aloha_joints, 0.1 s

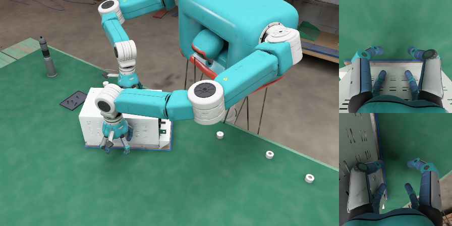R joints 67 41 -71 111 -108 85 72, 399 -118 65, 3 4 -100, -98 -17 -4, 69, tips 0 -41 123, 41 0 123, 0 41 123, -42 0 123. L joints 79 26 -75 63 -93 80 62, 544 93 65, -4 -6 -100, 98 18 -4, 70, tips 0 42 123, 41 0 123, 0 -42 123, -42 0 123. Torso joints 410. Base. Camera 774 807 848, -39 -64 -66, -85 52 0
[1.374, 0.453, -1.316, 1.105, -1.630, 1.395, 1.087, 0.56, 0.000, 0.042, 0.123, 0.041, 0.000, 0.123, 0.000, -0.042, 0.123, -0.042, 0.000, 0.123, 1.173, 0.715, -1.244, 1.931, -1.882, 1.492, 1.253, 0.54, 0.000, -0.041, 0.123, 0.041, 0.000, 0.123, 0.000, 0.041, 0.123, -0.042, 0.000, 0.123, 0.410, 0.000, 0.000, 0.000]

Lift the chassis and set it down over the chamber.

[1.375, 0.432, -1.328, 1.113, -1.641, 1.387, 1.110, 0.61, 0.000, 0.042, 0.123, 0.041, 0.000, 0.123, 0.000, -0.049, 0.123, -0.047, 0.000, 0.122, 1.179, 0.691, -1.254, 1.905, -1.888, 1.493, 1.245, 0.58, 0.000, -0.045, 0.122, 0.041, 0.000, 0.123, 0.000, 0.041, 0.123, -0.046, 0.000, 0.123, 0.411, 0.000, 0.000, 0.000]
